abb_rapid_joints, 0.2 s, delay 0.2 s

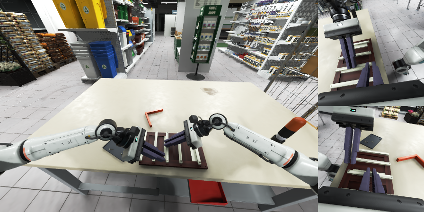R joints 52 39 -65 94 -82 57 -53, 468 -15 38, 0 75 -66, 100 0 0, 9. L joints 56 49 -75 115 -89 47 -40, 389 12 53, 2 -74 -67, -100 2 -4, 11. Torso joints 296. Base. Head 4 38. Camera 156 6 518, 79 5 -61, 7 -100 0
T_ROB_R: MoveAbsJ [52.3,38.6,-64.8,93.7,-81.9,57.1,-52.9], vmax, fine, tool0;
T_ROB_R: g_MoveTo 8.9;
T_ROB_L: MoveAbsJ [55.8,48.8,-75.0,114.7,-89.1,47.1,-39.6], vmax, fine, tool0;
T_ROB_L: g_MoveTo 11.1;
Set_torso [296.4];
Set_base [0.0,0.0,0.0];
Set_head [4.0,37.9];

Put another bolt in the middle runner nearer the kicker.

T_ROB_R: MoveAbsJ [52.3,38.6,-65.0,93.5,-82.1,57.3,-52.8], vmax, fine, tool0;
T_ROB_R: g_MoveTo 9.4;
T_ROB_L: MoveAbsJ [58.6,52.4,-74.9,118.3,-94.1,49.8,-50.0], vmax, fine, tool0;
Set_base [0.0,-0.1,0.0];
